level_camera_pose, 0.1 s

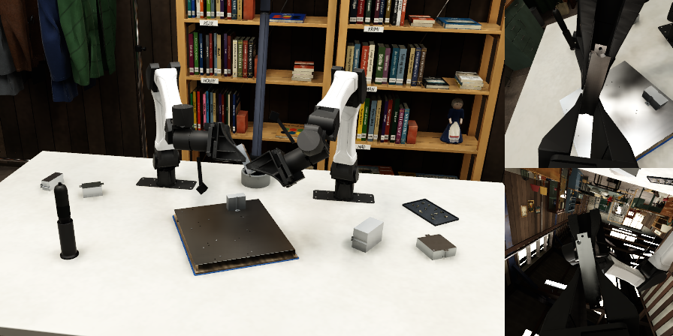R -16 550 1325, 96 -6 -27, 26 44 86, 19. L 7 561 1313, -86 50 -1, 25 45 86, 19. Camera 791, 1 40 92, 100 -2 0
R496638581596494473526544586019 L502640578414550499525545586019

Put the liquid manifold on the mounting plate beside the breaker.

R496638581596494473526544586036 L502640578414550499525545586009
